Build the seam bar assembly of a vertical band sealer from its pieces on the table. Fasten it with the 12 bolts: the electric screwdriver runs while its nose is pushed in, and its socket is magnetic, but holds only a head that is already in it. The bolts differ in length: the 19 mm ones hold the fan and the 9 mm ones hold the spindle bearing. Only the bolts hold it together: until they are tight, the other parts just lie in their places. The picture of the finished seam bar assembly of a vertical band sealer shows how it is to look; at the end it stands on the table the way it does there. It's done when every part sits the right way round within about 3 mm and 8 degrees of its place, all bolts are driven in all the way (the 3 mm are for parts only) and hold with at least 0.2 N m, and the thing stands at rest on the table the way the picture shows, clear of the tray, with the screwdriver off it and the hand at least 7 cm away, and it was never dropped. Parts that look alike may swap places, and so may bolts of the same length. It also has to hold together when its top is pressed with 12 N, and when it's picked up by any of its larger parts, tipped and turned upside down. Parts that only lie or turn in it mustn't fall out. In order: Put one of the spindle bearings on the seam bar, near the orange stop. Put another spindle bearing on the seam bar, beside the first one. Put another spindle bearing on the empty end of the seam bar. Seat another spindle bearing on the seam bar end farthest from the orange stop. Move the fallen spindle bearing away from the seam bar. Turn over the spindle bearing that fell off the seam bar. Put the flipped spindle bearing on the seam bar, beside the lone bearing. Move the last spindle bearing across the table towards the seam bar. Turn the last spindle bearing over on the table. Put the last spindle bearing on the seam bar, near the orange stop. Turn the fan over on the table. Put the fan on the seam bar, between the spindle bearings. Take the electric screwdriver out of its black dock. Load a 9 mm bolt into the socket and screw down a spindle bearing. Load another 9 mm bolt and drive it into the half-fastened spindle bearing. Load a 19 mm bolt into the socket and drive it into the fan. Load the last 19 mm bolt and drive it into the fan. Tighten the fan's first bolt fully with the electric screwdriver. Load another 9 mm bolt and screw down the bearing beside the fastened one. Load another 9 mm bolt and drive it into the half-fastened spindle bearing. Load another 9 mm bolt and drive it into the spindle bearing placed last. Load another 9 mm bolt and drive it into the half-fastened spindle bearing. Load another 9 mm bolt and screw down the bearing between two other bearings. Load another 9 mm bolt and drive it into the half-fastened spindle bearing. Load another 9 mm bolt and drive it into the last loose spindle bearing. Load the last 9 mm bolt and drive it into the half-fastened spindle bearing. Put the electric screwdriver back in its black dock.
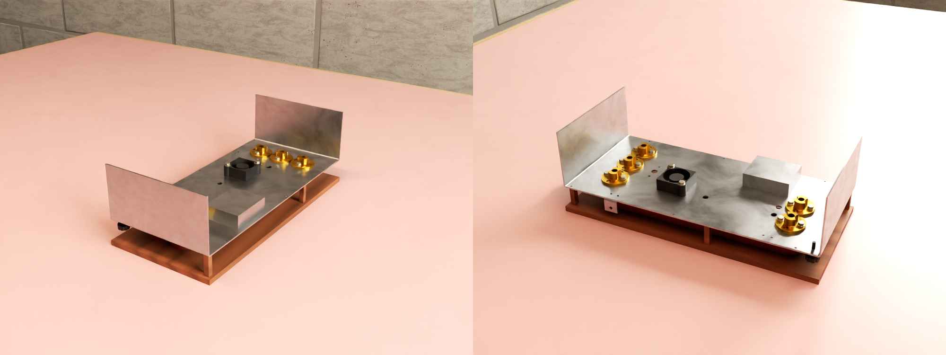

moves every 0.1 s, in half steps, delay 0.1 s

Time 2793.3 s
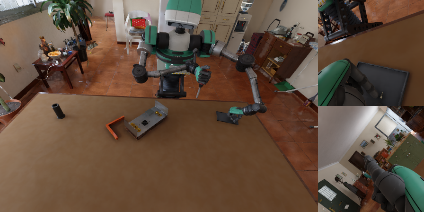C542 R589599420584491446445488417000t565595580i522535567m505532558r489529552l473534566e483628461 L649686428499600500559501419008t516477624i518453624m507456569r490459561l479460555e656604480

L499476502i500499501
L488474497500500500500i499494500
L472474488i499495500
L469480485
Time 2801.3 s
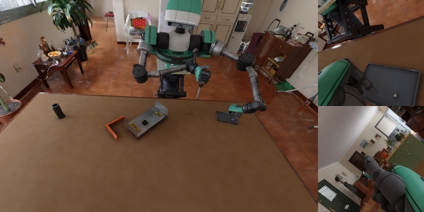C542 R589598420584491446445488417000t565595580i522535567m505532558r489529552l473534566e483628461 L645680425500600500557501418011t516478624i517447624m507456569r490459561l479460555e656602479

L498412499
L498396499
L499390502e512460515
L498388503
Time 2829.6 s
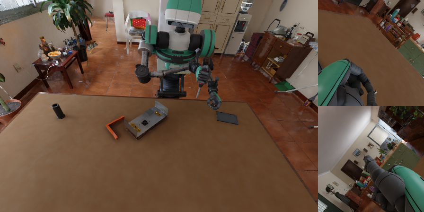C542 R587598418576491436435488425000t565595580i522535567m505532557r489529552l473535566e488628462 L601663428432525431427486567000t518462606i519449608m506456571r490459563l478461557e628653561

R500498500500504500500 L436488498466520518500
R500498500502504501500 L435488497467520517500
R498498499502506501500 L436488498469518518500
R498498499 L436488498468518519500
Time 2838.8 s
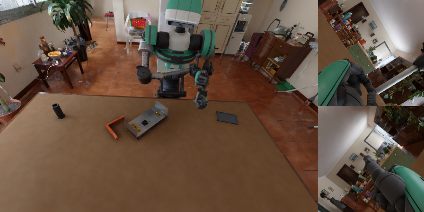C542 R587605417572490431431488429000t565595580i522535567m505532557r489529552l473535566e489631463 L574653426417481447445506583000t518461606i520449608m506455563r490457556l478459551e625659551

L500498500500502500500
L500498500500512500500
L502498501500518500500
L503498502500520500500
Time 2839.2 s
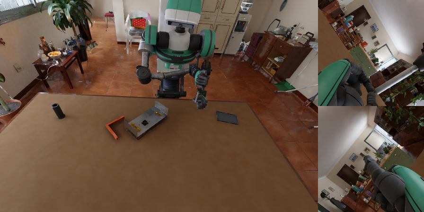C542 R587605417572490431431488429000t565595580i522535567m505532557r489529552l473535566e489631463 L574653426417481447445507583000t518461606i520449608m506455563r490457556l478459551e624659551

L503498502500516500500
L503498502
L501498503500498500500
L499498502500488500500
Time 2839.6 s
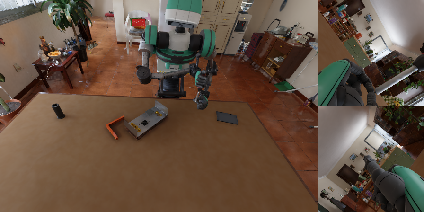C542 R587605417572490431431488429000t565595580i522535567m505532557r489529552l473534566e489631463 L575653426412481456454507588000t518461606i520449608m506455563r490457556l478459551e635656547

L499500502500486500500
hold
L500498500
hold
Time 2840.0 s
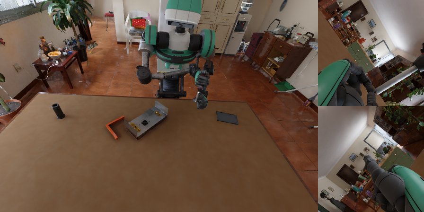C542 R587605418572490431431488429000t565595580i522535567m505532557r489529552l473534566e489631463 L575653426416481450448506585000t518461606i520449608m506455563r490457556l478459551e628658550

hold
hold
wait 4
Lt500496498i500503498
L498498499t500497498m500500501r500500501
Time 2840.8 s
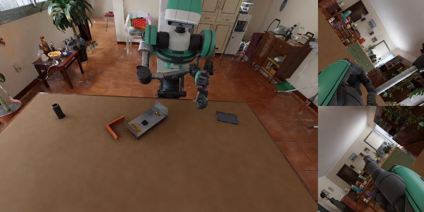C542 R587605417572490431431488429000t565595580i522535567m505532557r489529552l473534566e489631463 L575653426416481450448506585000t518461606i520449608m506455563r490457556l478459551e628658550

Li500502499m500500502r500500502l500500501
L499498502t500498499m500501503r500501503l500501502
Lm500501504l501501503
Li500501499r500501502
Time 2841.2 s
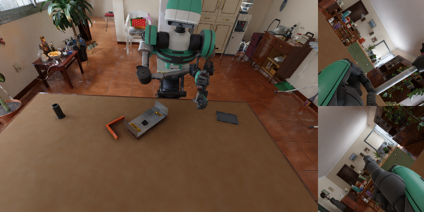C542 R587605417572490431431488429000t565595580i522535567m505532557r489529552l473535566e489631463 L575653426416481450448506585000t518461606i519449608m506455564r490458557l478459552e628658550

Lt501499499m500500503r500501502l500501502
Lr500501502
L498500499m500500502l500500501
L500502500r500500501l501500501
L500506500t500499500r500500501
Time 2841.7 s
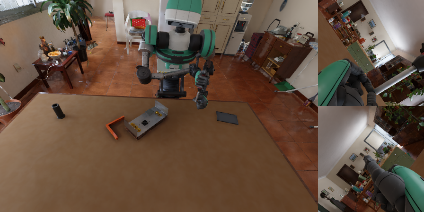C542 R587605417572490431431488429000t565595580i522535567m505532557r489529552l473534566e489631463 L575653426416481450448506585000t518461606i519449608m507456569r490459561l478460555e628658550

Ri500501496 L500508500m500500501l500500501
L500508500
L502508501
L502506501r500500501
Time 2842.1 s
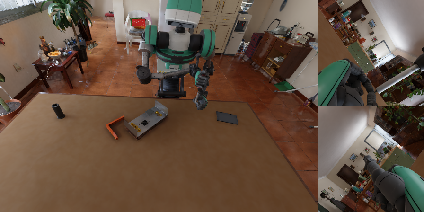C542 R587605417572490431431488429000t565595580i522535567m505532557r489529552l473535566e489631463 L574654426416481450448506585000t518461606i519449608m507457570r490459562l479460556e628658550

Lm500500501
hold
hold
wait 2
L499500502
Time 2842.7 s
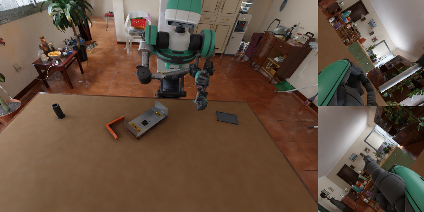C542 R587605417572490431431488429000t565595580i522535567m505532557r489529552l473535566e489631463 L575655426416481450448506585000t518461606i519449607m507457571r490459563l479460557e628658550

hold
hold
hold
hold
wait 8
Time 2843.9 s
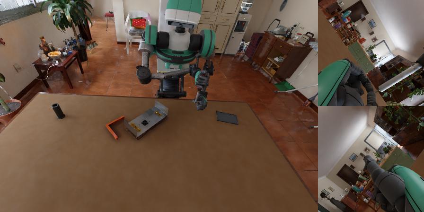C542 R587605417572490431431488429000t565595580i522535567m505532557r489529552l473535566e489631463 L575655426416481450448506585000t518461606i519449607m507457571r490459563l479460557e628658550

hold
hold
hold
hold
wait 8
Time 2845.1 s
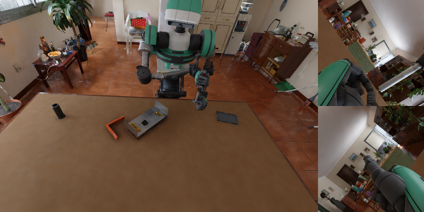C542 R587605417572490431431488429000t565595580i522535567m505532557r489529552l473535566e489631463 L575655426416481450448506585000t518461606i519449607m507457571r490459563l479460557e628658550

hold
hold
hold
hold
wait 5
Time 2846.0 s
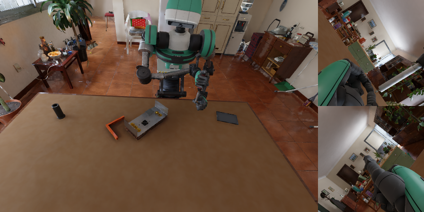C542 R587605417572490431431488429000t565595580i522535567m505532557r489529552l473535566e489631463 L575655426416481450448506585000t518461606i519449607m507457571r490459563l479460557e628658550

hold
hold
hold
hold
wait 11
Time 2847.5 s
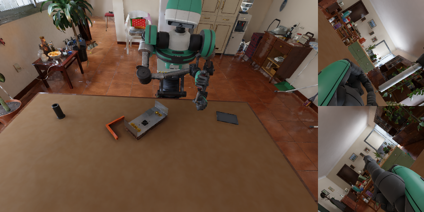C542 R587605417572490431431488429000t565595580i522535567m505532557r489529552l473535566e489631463 L575655426416481450448506585000t518461606i519449607m507457571r490459563l479460557e628658550

hold
hold
hold
hold
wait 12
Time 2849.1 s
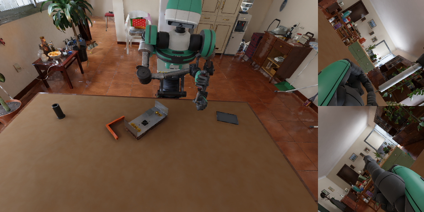C542 R587605417572490431431488429000t565595580i522535567m505532557r489529552l473535566e489631463 L575655426416481450448506585000t518461606i519449607m507457571r490459563l479460557e628658550

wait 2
Lt499500500i500499500l500500501
Lt499502500i499496500m499500502r500500502
Lt499504500i499493500l500500502
Lt500504500i499493501m500500502r500500502
Lm500500502l500501502
Lr500500501
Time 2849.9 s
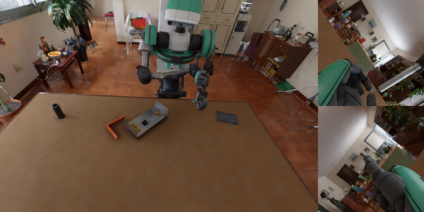C542 R587605417572490431431488429000t565595580i522535567m505532557r489529552l473535566e489631463 L575655426416481450448506585000t517464606i518443607m506457573r490459565l478460558e628658550

R499496502
R500492500
R500488500
R500484500
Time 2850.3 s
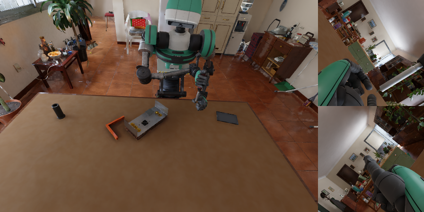C542 R587605417572490431431488429000t565595580i522535567m505532557r489529552l473535566e489631463 L575655426416481450448506585002t517465606i518441608m506457574r490459566l478461560e628658550

R481488497 L491498496501502496500
R453496488e451494501 L474496492501506488500
R422506480 L458494487503510481500
R403506472e401490516 L449494483505512477500
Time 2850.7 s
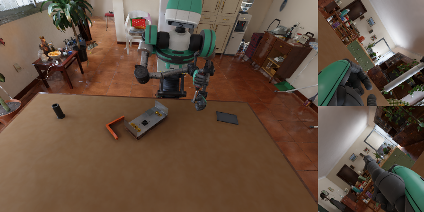C542 R581603416572490431431488429000t565595580i522535567m505532557r489529552l473535566e485631463 L571655425414486452450508586002t517465606i518441608m506457574r490459566l478461560e629658548

R395508471 L447494482505512474500
R395506471e392482529 L448494485504512476500
R396510472 L448494485505512474500
R397510470 L447494482507512476500
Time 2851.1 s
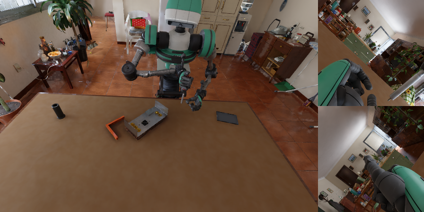C542 R560605410572490431431488429000t565595580i522535566m505532557r489529552l473535566e465628467 L561655422409502459460513591002t518465606i518441608m506457574r490459566l478461560e632659540

R397512470i500501496e406472551 L448494480507514476500
R396516469 L448494480504514476500
R396520469 L450494481504512476500
R394524468501500503500 L447496482505512474500
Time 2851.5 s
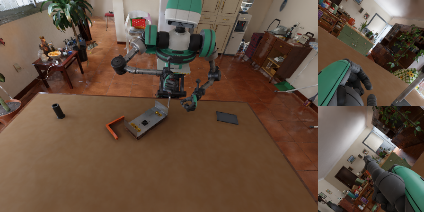C542 R540608403572490431431488429000t565595580i522535566m505532557r489529552l473535566e446623477 L550654418407519468471516594002t518465606i518441608m506457574r490459566l478461560e636658527

R394526468e434464559 L444498482505512474500e511484418
R394526468 L444498482505514474500
R396530469 L447500482507512476500
R396530469500498500500i500501496 L447500482507512476500
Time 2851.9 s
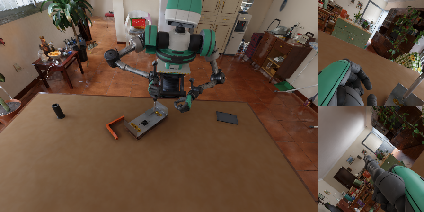C542 R521613398572491431431487429000t565595580i522535566m505532557r489529552l473535566e432617489 L540655415409534476480516597002t518465606i518441608m506457574r490459566l478461560e637655511

R395530471 L446500483504514476500
R396528472 L446502481504514476500
R401528472 L447504482505512474500
R411532472 L448506485505512474500
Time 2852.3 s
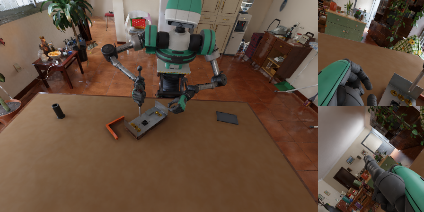C542 R498620390573490432432488428000t565595580i522535566m505532557r489529552l473535566e426612499 L528656411415551486493515599002t518465606i518441608m506457574r490459566l478461560e634651496

R432534479e493490510 L448506485505512474500
R462538489 L447508482505512477500
R485536497 L446510481505512477500
R497534501 L446510481504512476500
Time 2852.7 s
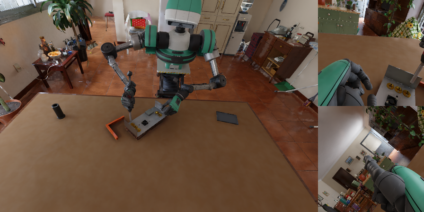C542 R486628387573490432432488428000t565595580i522535566m505532557r489529552l473535566e424611502 L518659408424565495504511599002t518465606i518441608m506457574r490459566l478461560e626646483

R502522501 L446510483505512474500
R503512502 L446512483505512474500e442460450
R502504501 L446512483505512474500
R502504501 L444512482504512476500
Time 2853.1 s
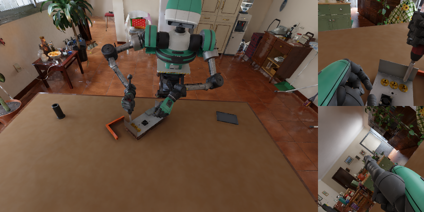C542 R486632387573490432431488428000t565595580i522535566m505532557r489529552l473535566e425613501 L507662404436577504514506599002t518465606i518441608m506457574r490459566l478461560e615639472

L448510485505512477500
R502502501 L452510485504512479500
L466506490503508485500
hold
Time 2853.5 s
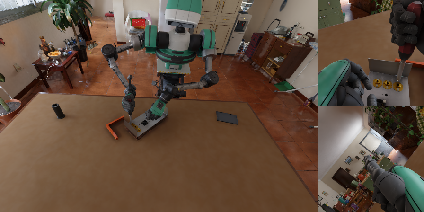C542 R486633387573490432431488428000t565595580i522535566m505532557r489529552l473535566e425613501 L497665401449585512523500597002t518465606i518441608m506457574r490459566l478461560e601632465

L497498501
hold
hold
hold
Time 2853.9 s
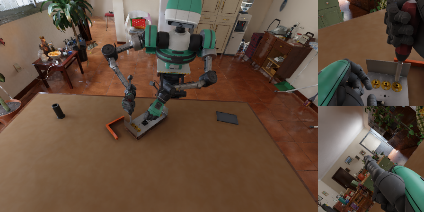C542 R486633387573490432431488428000t565595580i522535566m505532557r489529552l473535566e425613501 L496665401451586513523499597002t518465606i518441608m506457574r490459566l478461560e598630465

hold
hold
hold
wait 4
Ri500501496
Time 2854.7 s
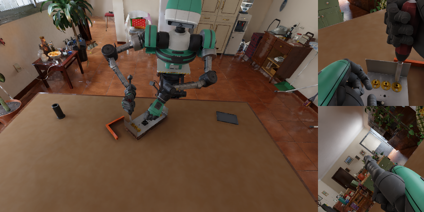C542 R486633387573490432431488428000t565595580i522535566m505532557r489529552l473535566e425613501 L496665401451586513523499597002t518465606i518441608m506457574r490459566l478461560e598630465

hold
hold
hold
hold
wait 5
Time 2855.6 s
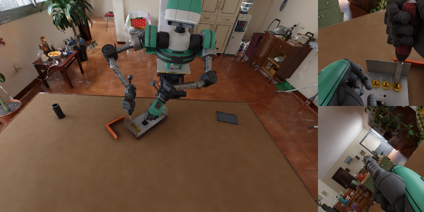C542 R486633387573490432431488428000t565595580i522534566m505532557r489529552l473535566e425613501 L496665401451586513523499597002t518465606i518441608m506457574r490459566l478461560e598630465

hold
hold
hold
hold
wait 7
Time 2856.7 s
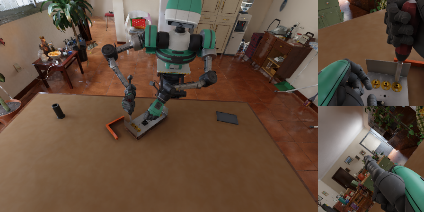C542 R486633387573490432431488428000t565595580i522534566m505532557r489529552l473535566e425613501 L496665401451586513523499597002t518465606i518441608m506457574r490459566l478461560e598630465

hold
hold
hold
hold
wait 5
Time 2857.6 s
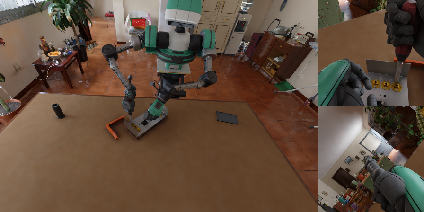C542 R486633387573490432431488428000t565595580i522534566m505532557r489529552l473535566e425613501 L496665401451586513523499597002t518465606i518441608m506457574r490459566l478461560e598630465

hold
hold
hold
hold
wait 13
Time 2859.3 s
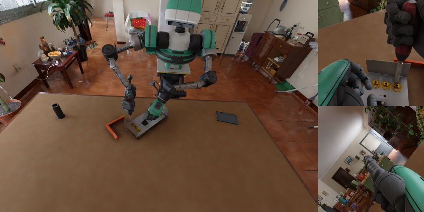C542 R486633387573490432431488428000t565595580i522534566m505532557r489529552l473535566e425613501 L496665401451586513523499597002t518465606i518441608m506457574r490459566l478461560e598630465

hold
hold
hold
hold
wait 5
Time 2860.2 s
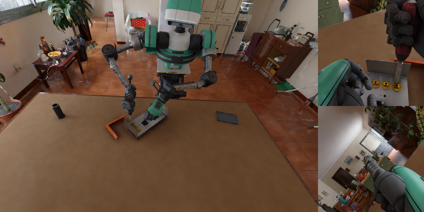C542 R486633387573490432431488428000t565595580i522534566m505532557r489529552l473535566e425613501 L496665401451586513523499597002t518465606i518441608m506457574r490459566l478461560e598630465

hold
hold
hold
hold
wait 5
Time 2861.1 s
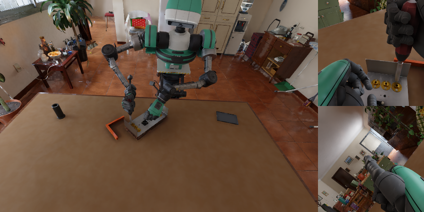C542 R486633387573490432431488428000t565595580i522534566m505532557r489529552l473535566e425613501 L496665401451586513523499597002t518465606i518441608m506457574r490459566l478461560e598630465

R499502502
R498506503
R499506504
R501506503
R502504501
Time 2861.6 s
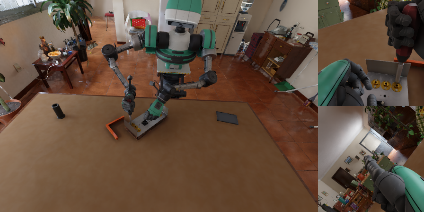C542 R486634387573490432431488428000t565595580i522534566m505532557r489529552l473535566e425613501 L496665401451586513523499597002t518465606i518441608m506457574r490459566l478461560e598630465

hold
R502500501
R500502500
R500502500
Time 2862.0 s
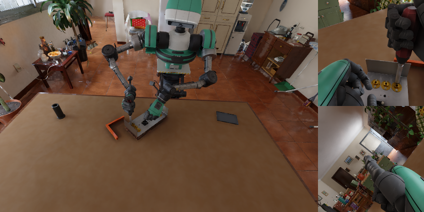C542 R486635387573490432431488428000t565595580i522534566m505532557r489529552l473535566e425614501 L496665401451586513523499597002t518465606i518441608m506457574r490459566l478461560e598630465

R499502502
R501500503
hold
hold
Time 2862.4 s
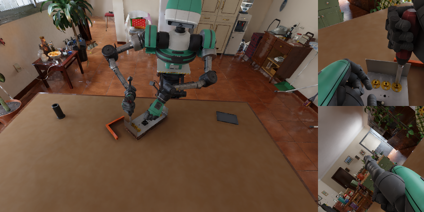C542 R486636387573490432431488428000t565595580i522534566m505532557r489529552l473535566e425614501 L496665401451586513523499597002t518465606i518441608m506457574r490459566l478461560e598630465

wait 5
R502500501
R502502501
R503504499
R503506499
R504508498
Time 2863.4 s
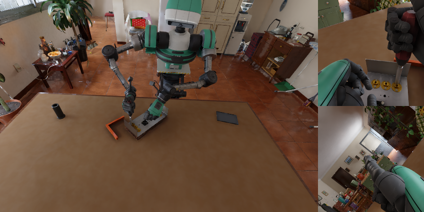C542 R486636387573490432431487428000t565595580i522534566m505532557r489529552l473535566e426615501 L496665401451586513523499597002t518465606i518441608m506457574r490459566l478461560e598630465

R503510499
R501512498
R501514498
R501514498
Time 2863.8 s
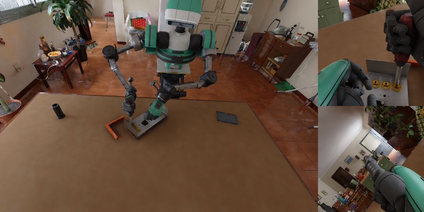C542 R486637387573491432431487428000t565595580i522534566m505532557r489529552l473535566e426615500 L496664401451586512523499597002t518465606i518441608m506457574r490459566l478461560e598630465

R500512500
hold
hold
hold
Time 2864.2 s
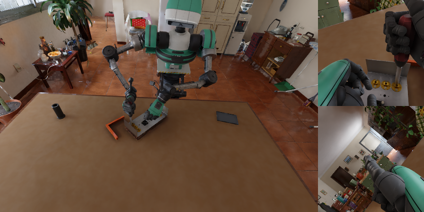C542 R487638387573492432431487428000t565595580i522534566m505532557r489529552l473535566e426615500 L496664401451586512523499597002t518465606i518441608m506457574r490459566l478461560e598630465

R500510500
hold
hold
R500510500
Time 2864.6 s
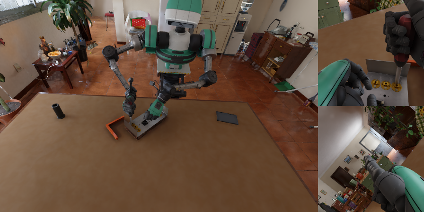C542 R487638387573492432431487428000t565595580i522534566m505532557r489529552l473535566e426615500 L496664401451586512523499597002t518465606i518441608m506457574r490459566l478461560e598630465

hold
hold
hold
R502510501
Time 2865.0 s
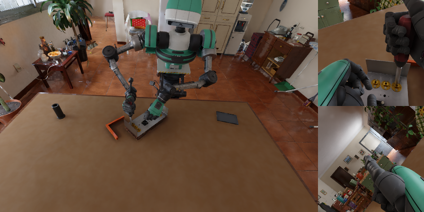C542 R487638387573492432431487428000t565595580i522534566m505532557r489529552l473535566e426615500 L496664401451586512523499597002t518465606i518441608m506457574r490459566l478461560e598630465

hold
hold
R500510500
hold
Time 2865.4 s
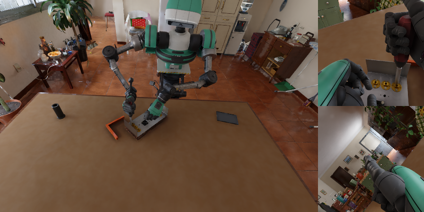C542 R487638387573492432431487428000t565595580i522534566m505532557r489529552l473535566e426615500 L496664401451586512523499597002t518465606i518441608m506457574r490459566l478461560e598630465

hold
R500510500
hold
hold
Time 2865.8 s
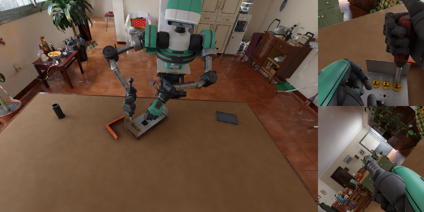C542 R487638387573492432431487428000t565595580i522534566m505532557r489529552l473535566e426615500 L496664401451586512523499597002t518465606i518441608m506457574r490459566l478461560e598630465

hold
R500510500
hold
hold
